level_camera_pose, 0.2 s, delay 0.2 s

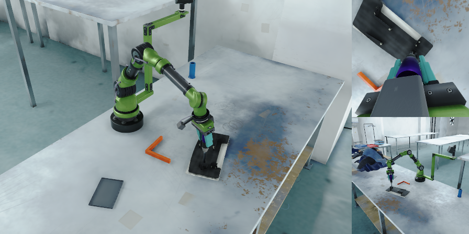R 147 845 1069, 21 97 13, 52 0 -85, 42. Camera 1005, 2 56 83, 100 -3 0
R537711517521597513552500415042

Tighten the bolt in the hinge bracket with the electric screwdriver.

R536711517521597512552499415032
